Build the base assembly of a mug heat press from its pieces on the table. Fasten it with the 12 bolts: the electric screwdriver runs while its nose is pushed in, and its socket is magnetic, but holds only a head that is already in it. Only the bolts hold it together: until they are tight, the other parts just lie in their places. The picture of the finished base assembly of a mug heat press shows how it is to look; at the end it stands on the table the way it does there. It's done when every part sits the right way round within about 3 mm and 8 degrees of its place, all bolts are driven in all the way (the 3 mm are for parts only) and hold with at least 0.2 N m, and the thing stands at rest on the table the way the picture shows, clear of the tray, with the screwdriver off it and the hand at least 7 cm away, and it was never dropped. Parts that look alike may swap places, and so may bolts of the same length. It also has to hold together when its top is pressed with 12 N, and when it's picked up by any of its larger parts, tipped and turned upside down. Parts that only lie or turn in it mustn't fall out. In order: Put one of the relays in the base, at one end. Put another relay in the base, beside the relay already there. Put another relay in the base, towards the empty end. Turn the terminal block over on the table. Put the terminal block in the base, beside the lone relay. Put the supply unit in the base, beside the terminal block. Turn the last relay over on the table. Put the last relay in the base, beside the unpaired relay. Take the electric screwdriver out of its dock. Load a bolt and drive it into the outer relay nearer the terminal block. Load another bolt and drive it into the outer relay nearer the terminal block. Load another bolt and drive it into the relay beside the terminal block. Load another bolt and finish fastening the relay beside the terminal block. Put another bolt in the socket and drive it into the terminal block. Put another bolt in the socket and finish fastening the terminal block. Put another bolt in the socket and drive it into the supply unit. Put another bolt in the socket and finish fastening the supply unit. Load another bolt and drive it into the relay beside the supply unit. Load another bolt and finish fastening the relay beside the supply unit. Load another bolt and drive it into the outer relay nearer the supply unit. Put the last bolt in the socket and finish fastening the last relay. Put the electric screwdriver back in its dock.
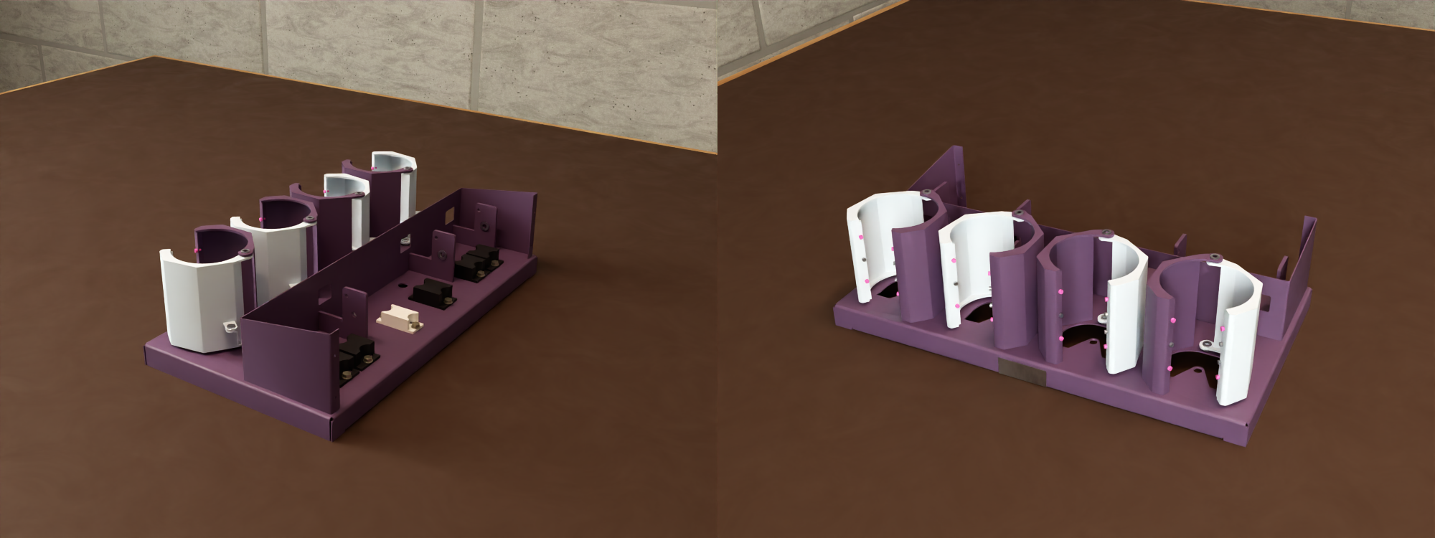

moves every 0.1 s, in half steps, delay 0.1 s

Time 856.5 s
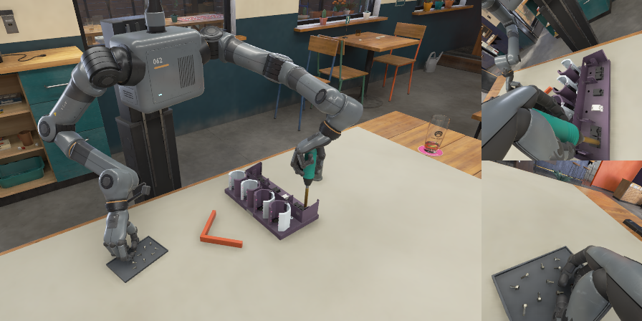C531 R417681422526597502482507402003t517532607i525560609m506544575r487541566e341616503 L551638465509599487597489481028t517475623i526429625m506431624r486457556e532578540

R500504500t500505500i500495500 L501498502i500514497m499511496
L501498504i500514497m499511496
Ri500496501 L499498503i500514497m499511496
Rt500502501i500496501 L496498499i500514496m499511496
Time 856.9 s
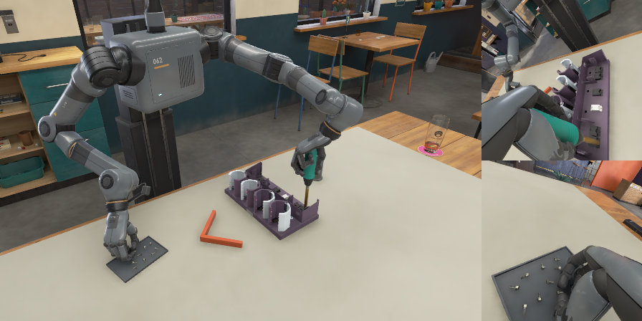C531 R417682422526597502482506402000t518536607i525556608m506544575r487541566e341616503 L551638465509599487597489481028t517475623i526429625m506431624r486457556e532578541

Rt500502501i500496501 L497496497i500514496m499511496
Rt500503500i500496500 L503496497i500514496m499511496
Rt500503500 L502498499i500514497m499511496
Rt500503501 L499498504i500514497m499511496
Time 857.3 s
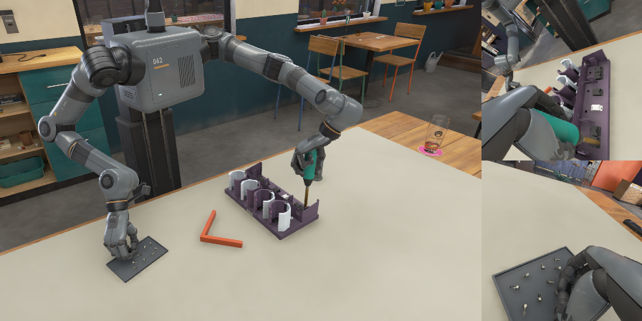C531 R417681422526597502482506402000t518539607i524552609m506544575r487541566e341616503 L551638465509599487597489481028t517475623i526429624m506431624r486457556e531578540

Rt500500499i500498499 L497498503i500514496m499511496
Rt500501499i500497498m500500497r500500497 L495498498i500514496m499511496
L498498494i500514496m499511496
Rm500500497r500500497 L503496497i500514497m499511496
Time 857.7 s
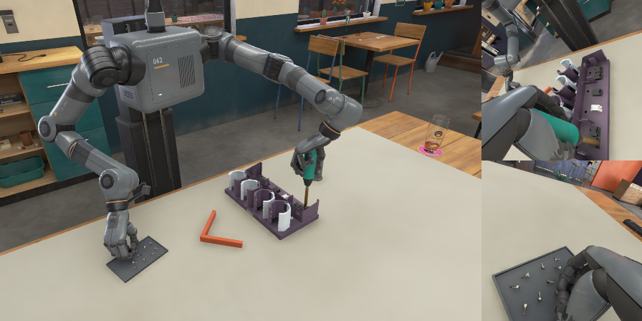C531 R417682422526597502482506402000t518539607i524551609m506544574r487541566e341616503 L551638465509599487597489481028t517475623i526430624m506431624r486457556e532578541

R498502501m500500497r500500497 Li500514497m499511496
R498500501m500500497e496500495 L499498503i500514497m499511496
R498496501m500500497r500501498 Li500514496m499511496e506496506
R498492501r500501498 L498500501i500514496m499511496
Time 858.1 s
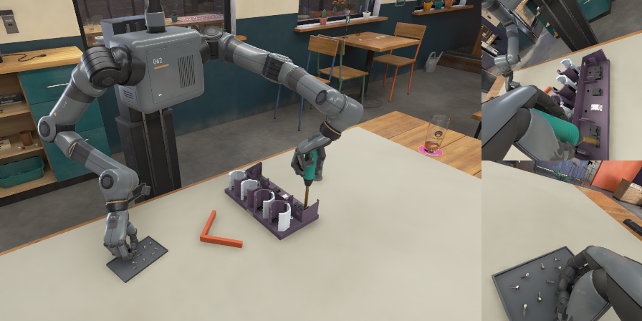C531 R417682422526597502482507402000t517539607i524551608m506544570r487541562e340616503 L551638465509599487597489481028t517475623i526429625m506431624r486457556e531578540

R500488500m500500498 Li500514496m499511496
R500486500 L498500501i500514497m499511496
R500486500 Li500514497m499511496
R498486501 Li500514497m499511496
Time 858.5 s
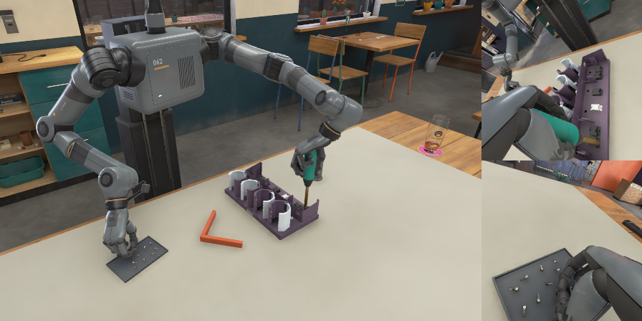C531 R417679422526597502482507402000t517539607i524551608m506544567r487542560e340616503 L551639465509599487597489481028t517475623i526429624m506431624r486457556e532578540

Li500514496m499511496
Li500514496m499511496
R500498500 Li500514496m499511496
Li500514497m499511496
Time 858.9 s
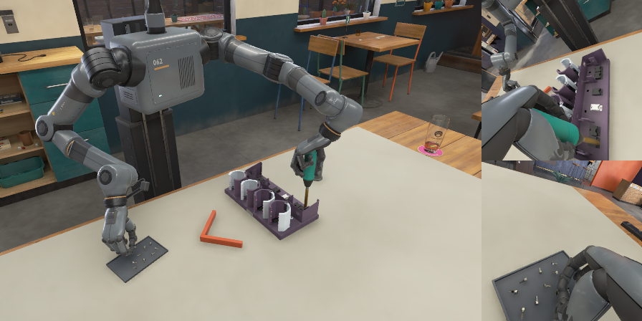C531 R416678422526597502482507402000t517539607i524551608m506544567r487542560e339616503 L551639465509599487597489481028t517475623i526429625m506431624r486457556e532578540

Li500514497m499511496
Li500514497m499511496
Li500514496m499511496
Li500514496m499511496
Li500514496m499511496
Li500514497m499511496
Li500514497m499511496
Li500514497m499511496
Li500514496m499511496
Li500514496m499511496
Li500514496m499511496
Li500514496m499511496
Li500514497m499511496
Li500514497m499511496
Li500514497m499511496
Li500514496m499511496
Li500514496m499511496
Li500514496m499511496
Li500514497m499511496
Li500514497m499511496
Rt501502499 Li500514497m499511496
Li500514496m499511496
Li500514496m499511496
Li500514496m499511496
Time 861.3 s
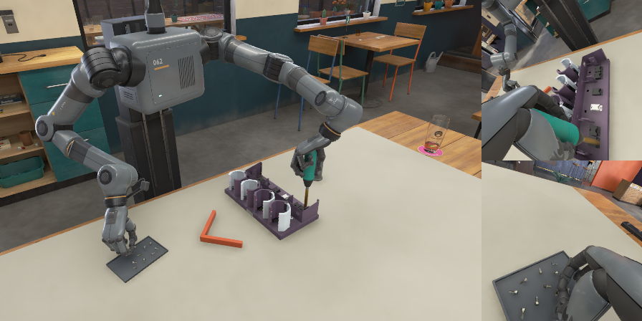C531 R416677422526597502482507402000t517539607i524551608m506544567r487542560e339616503 L551639465509599487597489481028t517475623i526429625m506431624r486457556e532578540

Li500514497m499511496
Li500514497m499511496
Li500514497m499511496
Li500514496m499511496
Li500514496m499511496
R503496501501500497500 Li500514496m499511496
R506488504502498493500 L500498500i500514497m499511496
R513478508506494487500 L500502500i500514497m499511496
R523472511510490480500e484478491 L498504501i500514497m499511496
R536466513512488475500 L500508500i500514496m499511496
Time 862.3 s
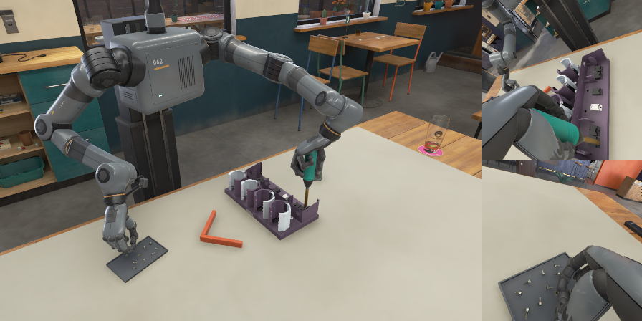C531 R418675423531595505484510402000t517539607i524551608m506544567r487542560e338614503 L551639465509599487597489481028t517475623i526429625m506431624r486457556e532578540

R546464518515486469500 L500512500i500514496m499511496
R555466523518486466500 L500512500i500514496m499511496
R559468524520484466500 L500512500i500514497m499510497
R562472525520484467500i500498499 Li500514497m499510497
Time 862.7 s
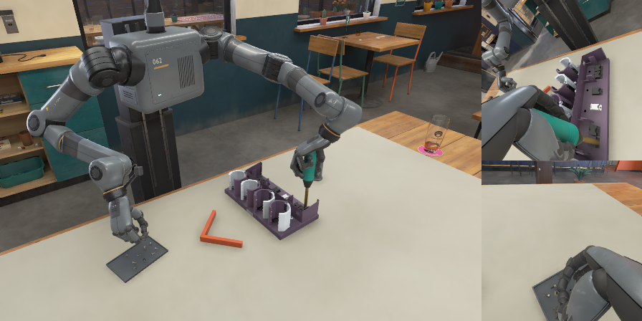C531 R429667427550585518498522403000t517539607i524551608m506544567r487542560e335611500 L551640465509599487597488481028t517475623i526430624m506431624r486457556e531578540

R564476524520484467500e494490458 Li500514497m499510497
R565480524523484469500 Li500514496m499511496
R565480524523484469500 Li500514496m499511496
R565484524523484469500 L503510501i500514496m499510496
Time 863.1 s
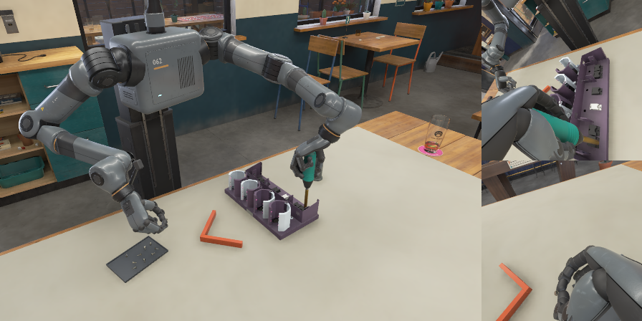C531 R443661434565566537516536408000t517539607i524551608m506544567r487542560e334609491 L551640465509599487597488481028t517475623i526430625m506431624r486457556e531578540

R567488523526484470500 Li500514497m499510497
R567488523526484470500 Li500514497m499510497
R568490525526484472500 Li500514497m499510497
R571494526526484472500 L500510500i500514497m499511496
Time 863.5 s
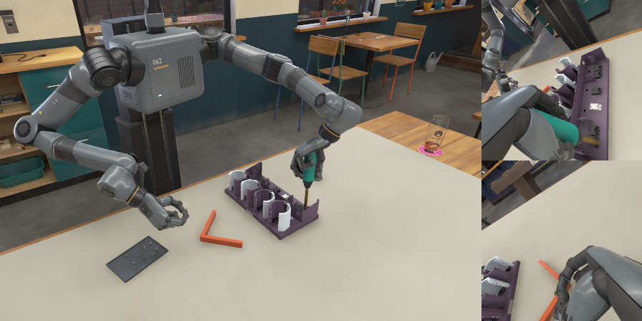C531 R458657440572541556537545419000t517539607i524551608m506544567r487542560e338609480 L551640465509599487597488481028t517475623i526429624m506431624r486457556e531578540

R571496526527484474500 Li500514496m499511496
R568498525527486476500 Li500514496m499511496
R568502525527486476500 Li500514497m499510497
R560504521524486479500 L501510502i500514497m499510497
